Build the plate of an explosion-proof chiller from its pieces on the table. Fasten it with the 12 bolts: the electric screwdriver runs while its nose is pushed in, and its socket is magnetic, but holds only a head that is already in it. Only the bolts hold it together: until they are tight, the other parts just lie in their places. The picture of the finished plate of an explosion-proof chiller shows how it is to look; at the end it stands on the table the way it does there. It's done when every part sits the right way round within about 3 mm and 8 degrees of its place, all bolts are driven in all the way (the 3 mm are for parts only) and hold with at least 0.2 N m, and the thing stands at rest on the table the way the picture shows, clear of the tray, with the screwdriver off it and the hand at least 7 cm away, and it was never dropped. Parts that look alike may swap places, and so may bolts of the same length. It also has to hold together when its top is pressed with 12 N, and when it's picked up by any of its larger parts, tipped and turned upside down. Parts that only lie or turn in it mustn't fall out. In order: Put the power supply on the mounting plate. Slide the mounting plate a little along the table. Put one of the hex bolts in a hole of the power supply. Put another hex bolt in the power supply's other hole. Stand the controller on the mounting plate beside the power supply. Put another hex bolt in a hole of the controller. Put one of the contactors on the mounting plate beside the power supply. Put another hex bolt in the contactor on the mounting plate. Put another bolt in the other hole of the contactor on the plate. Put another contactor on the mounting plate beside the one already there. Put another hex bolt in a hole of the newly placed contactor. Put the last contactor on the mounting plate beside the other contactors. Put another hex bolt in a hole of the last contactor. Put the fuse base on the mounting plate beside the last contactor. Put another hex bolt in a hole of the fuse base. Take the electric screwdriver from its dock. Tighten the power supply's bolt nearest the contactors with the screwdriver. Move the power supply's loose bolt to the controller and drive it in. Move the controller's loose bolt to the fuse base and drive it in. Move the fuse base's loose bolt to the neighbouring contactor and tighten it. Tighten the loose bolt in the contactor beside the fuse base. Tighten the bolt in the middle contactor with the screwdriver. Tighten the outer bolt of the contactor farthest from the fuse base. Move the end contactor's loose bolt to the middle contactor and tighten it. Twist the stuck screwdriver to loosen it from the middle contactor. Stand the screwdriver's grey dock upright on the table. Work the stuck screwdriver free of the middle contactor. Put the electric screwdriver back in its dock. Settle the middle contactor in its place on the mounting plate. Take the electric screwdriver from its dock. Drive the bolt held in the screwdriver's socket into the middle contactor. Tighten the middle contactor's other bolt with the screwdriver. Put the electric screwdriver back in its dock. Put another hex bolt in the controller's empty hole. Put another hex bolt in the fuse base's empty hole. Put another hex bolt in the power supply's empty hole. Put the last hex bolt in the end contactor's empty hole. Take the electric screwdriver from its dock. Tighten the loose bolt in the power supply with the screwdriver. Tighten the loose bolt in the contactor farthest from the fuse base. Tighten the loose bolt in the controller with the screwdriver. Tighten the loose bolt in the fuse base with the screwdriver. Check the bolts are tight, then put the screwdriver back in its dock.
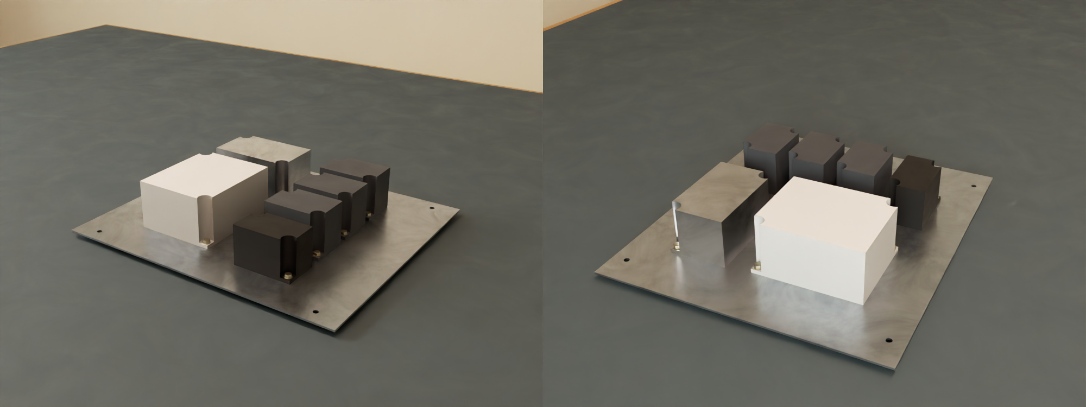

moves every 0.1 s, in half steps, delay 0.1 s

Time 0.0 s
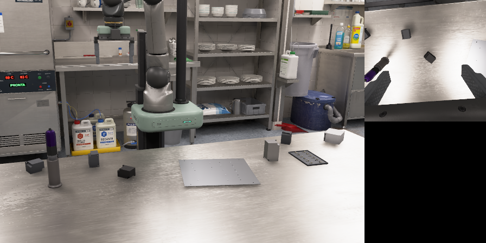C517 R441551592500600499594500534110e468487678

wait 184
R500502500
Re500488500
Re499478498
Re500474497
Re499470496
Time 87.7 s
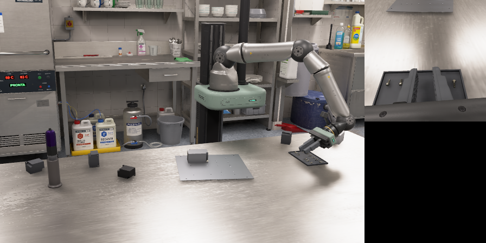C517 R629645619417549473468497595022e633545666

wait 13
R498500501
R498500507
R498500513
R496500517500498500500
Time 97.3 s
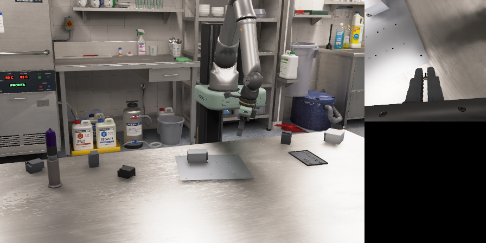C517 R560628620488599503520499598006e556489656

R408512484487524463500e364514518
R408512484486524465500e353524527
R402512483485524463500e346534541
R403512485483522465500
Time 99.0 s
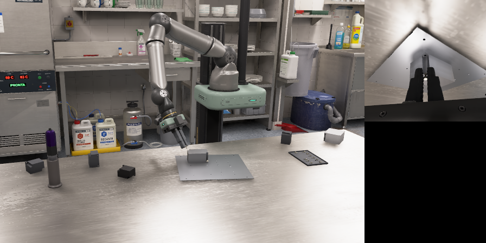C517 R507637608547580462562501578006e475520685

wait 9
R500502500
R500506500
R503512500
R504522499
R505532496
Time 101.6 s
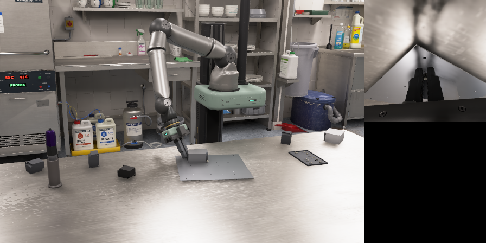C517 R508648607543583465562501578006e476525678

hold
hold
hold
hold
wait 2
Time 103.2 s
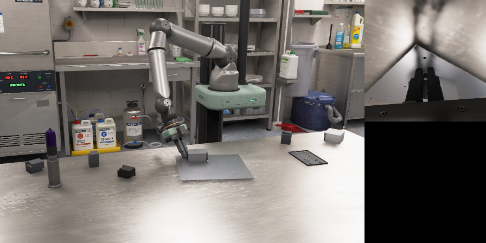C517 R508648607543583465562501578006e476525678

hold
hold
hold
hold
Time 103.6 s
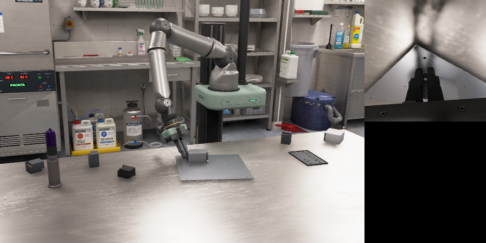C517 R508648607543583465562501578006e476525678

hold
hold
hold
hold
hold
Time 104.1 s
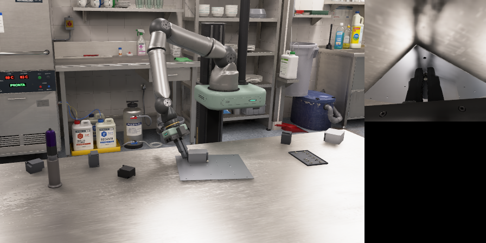C517 R508648607543583465562501578006e476525678

hold
hold
hold
hold
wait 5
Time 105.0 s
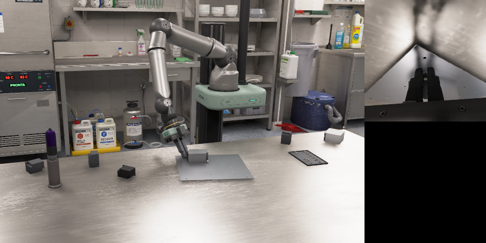C517 R508648607543583465562501578006e476525678

hold
hold
hold
hold
hold
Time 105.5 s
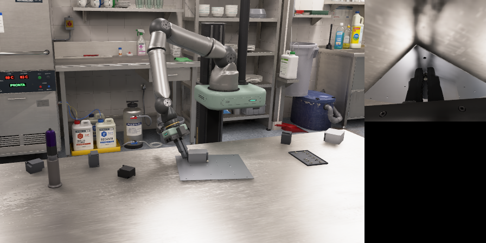C517 R508648607543583465562501578006e476525678

hold
hold
hold
hold
hold
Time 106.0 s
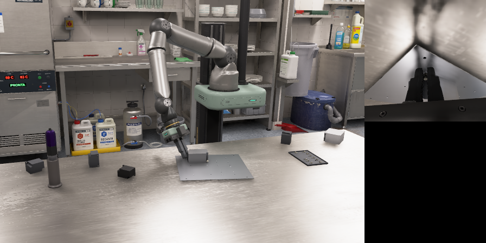C517 R508648607543583465562501578006e476525678

hold
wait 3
R500502500
hold
R500502500500500500514
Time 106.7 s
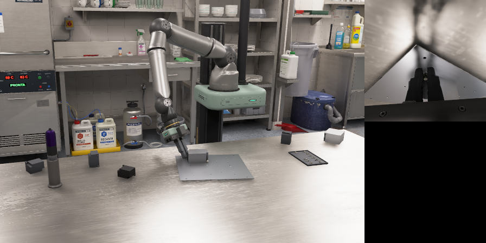C517 R508648607543583465562501578006e476525678

R500502500500500500503
R498500501
R496498501
R494492505
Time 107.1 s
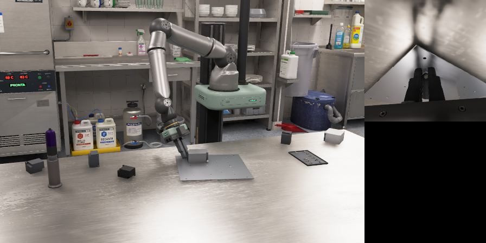C517 R508648607543583465562501578008e476525678

R491486508
R489472509
R488456510
R495446512500498500500
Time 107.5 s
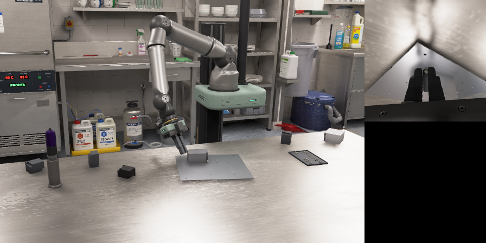C517 R506643609543583465562502578008e476522681

R504442515500496500500
R524448519503492500500
R549462527504486505500
R574478529505480506500
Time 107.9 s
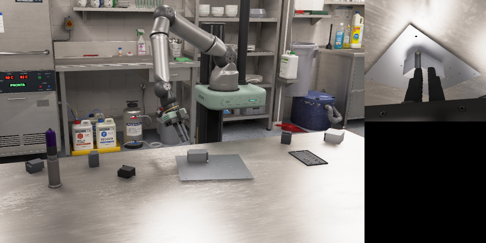C517 R511630614543585469557501582008e482508685

R591492530505478506500
R595500532505476506540e546470464
R595498532504476507540
R597496534504476507540
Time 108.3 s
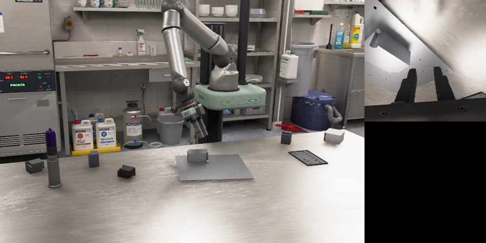C517 R529629621544587478543501590041e489503680

R599498537504474507540
R601500535504474507540
R598498532502476509521
R595498532502476509500
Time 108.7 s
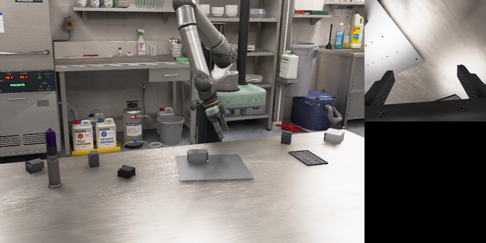C517 R551629628541590489525501597108e502497671

R595498532502476509500
R595500532502476509500
R594500533502476509500
R594498533501476507500
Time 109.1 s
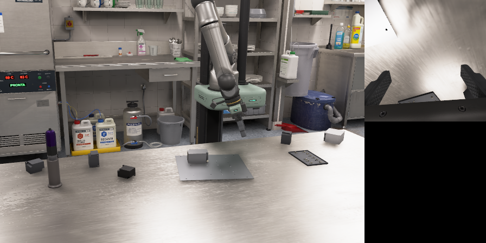C517 R572629636536593497507501600108e521492661

R596496537499476508500
R598496538499476508500
R598498535499476508500
R594498533499476508500
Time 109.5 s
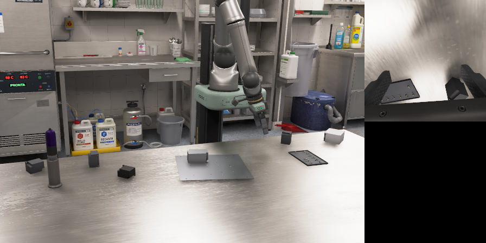C517 R594628644530595503488501599108e544489657

R594494533499476508500
R594492533499476508500
R592494535498474507500e608494535
R594496533496474508500
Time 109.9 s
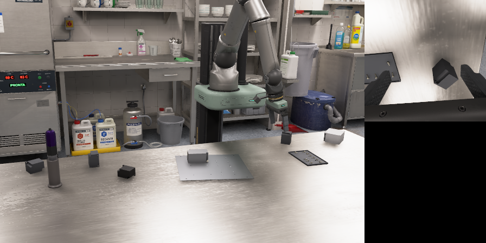C517 R614627651523597507469500595108e569487660

R595498532496476508500
R595498532496476508500
R595496532496476508500
R597494534495476507500
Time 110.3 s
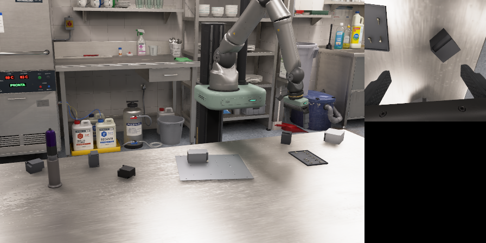C517 R635627659515599508452500588108e591487670

R595496532495476507500
R595498529495476507500
R597498528495476507500
R595496529494476505500
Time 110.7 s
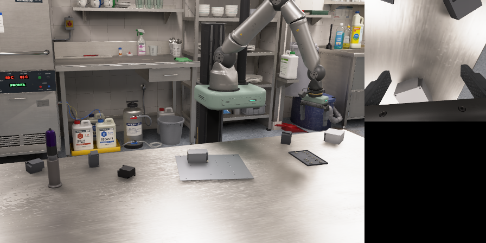C517 R656626665508599507436499577108e607491679

R591494533494476505500
R587494531494476505500
R579496525494478505500
R562498518495484504500
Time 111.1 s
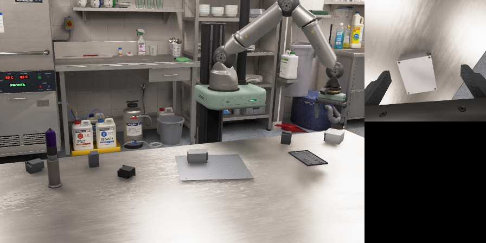C517 R676625672502600504423499564108e619497686

R542498512497490500500
R524500506499494498500
hold
hold
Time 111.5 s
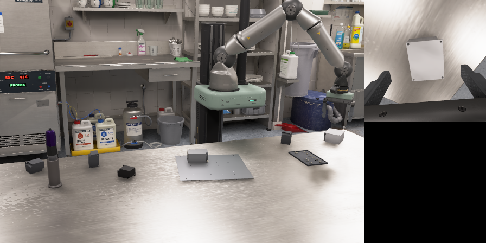C517 R684625674501600502419500558108e624501689

R500498500500500500500
hold
R500500500
hold
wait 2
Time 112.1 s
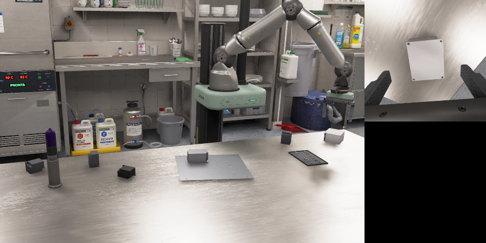C517 R684624674501600502419500558108e624501689

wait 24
R500504500503500497481
R500510500509500492500
R498520501520500486500
R500532503533500477500
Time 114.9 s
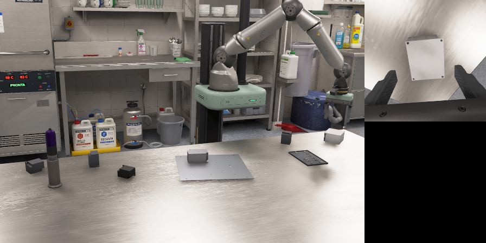C517 R684626674505600507419500558089e623502687

R500540503542500470500
R498544501548500464500
R500542503547500463500
R501540502539500469500
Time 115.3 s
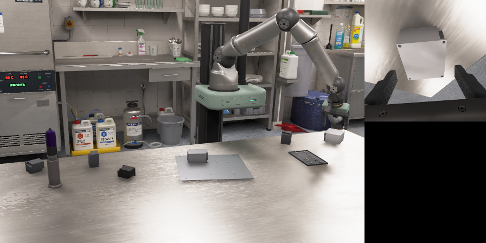C517 R683635675527589537418500558089e612512660

R504538505529500478500
R508538509517500486500
R509536511508500494500
R509532508
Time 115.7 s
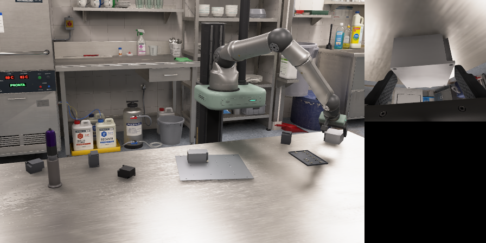C517 R685644676539576553418501558089e601534640

R508526506
R504518505
R501510502
hold
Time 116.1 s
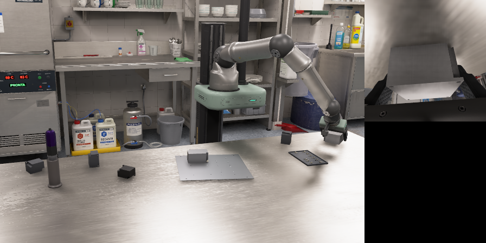C517 R686648677539576553418501558089e603538640

R500500500500500500460
R500500500500500500460
R500500500500500500460
R500500500500502500490
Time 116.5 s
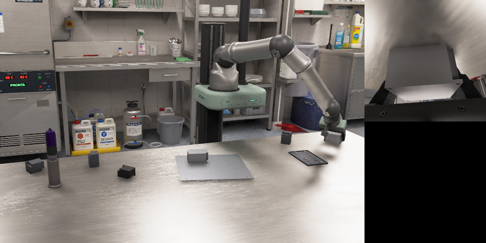C517 R686648677539575553418501558074e603538640

R500500500500502500490
R500500500500500500490
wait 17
R500496500
R500488500
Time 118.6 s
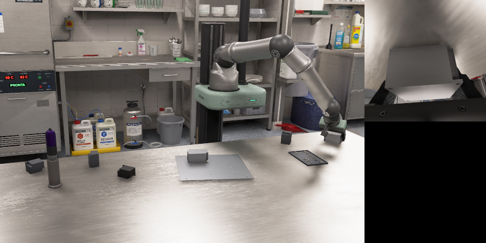C517 R686648677539576553419501558074e603538640

R500476500
R500462500498500501500
R499458498492502506500
R499466498483506514500
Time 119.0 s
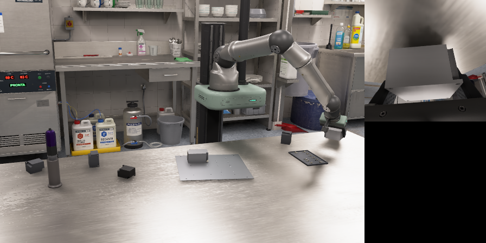C517 R686642677538577552419501558074e602534641

R500476497474512522500
R499488496463516531500
R496496493457518536500
R496496493457518542500e590452659
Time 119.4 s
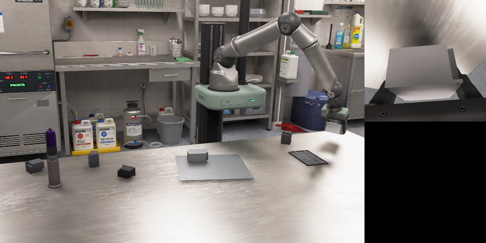C517 R685639677523594525426500567074e619512667

R497494490456520545500
R497494490458520546500
R495494494459520548500
R493494495460520549500
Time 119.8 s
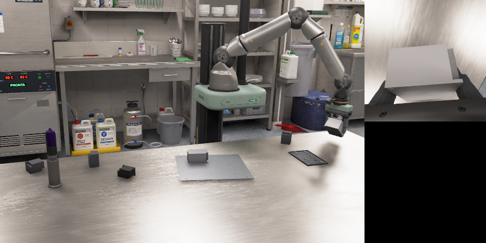C517 R685639675494600498436498577074e632511691

R493490498463520552500
R492490496464520554500
R493492498469518553500
R493498501475516548500
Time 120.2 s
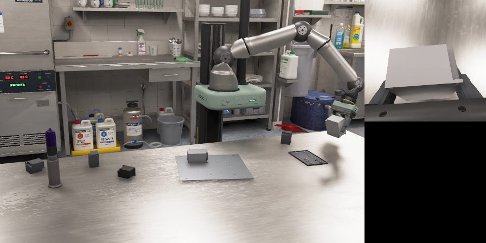C517 R684637675455586476450498587074e644527710

R494508502480514541500
R496518501485510529500
R497526500492506515500
R497526500498502507500
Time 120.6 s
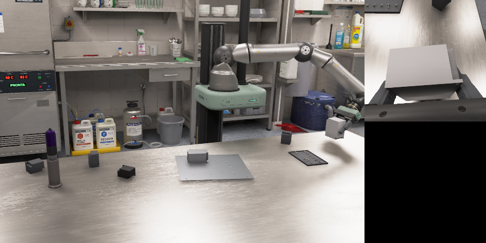C517 R683640675432567471459498591074e650551712

R500522500
R500512500
R500504500
hold
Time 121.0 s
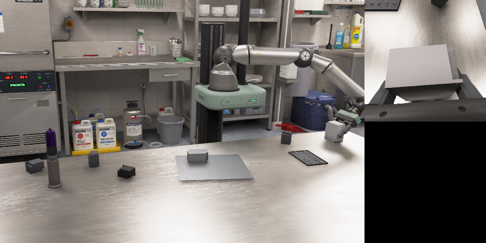C517 R683644675430566471460498591074e650558711

R500506500500500500514
R500506500500500500513
hold
hold
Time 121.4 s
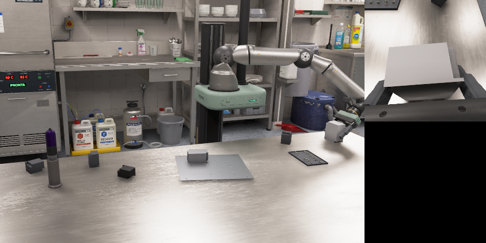C517 R683644675430566471460498591087e650558711

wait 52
R500500500502500496500
R500500500504500489500
R502500499509500479500
R503504500514500464500
